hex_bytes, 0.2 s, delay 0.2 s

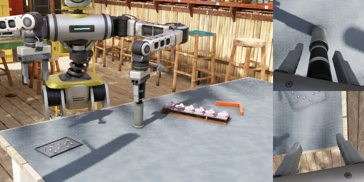R -362 341 1273, 1 100 0, -76 0 -65, 64. L 24 456 1437, 0 100 0, -39 0 -92, 56. Base. Camera 589, 1 29 96, 100 -2 0

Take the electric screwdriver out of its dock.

8008008008008008006AB8027FC8067F8802802FFF800800800
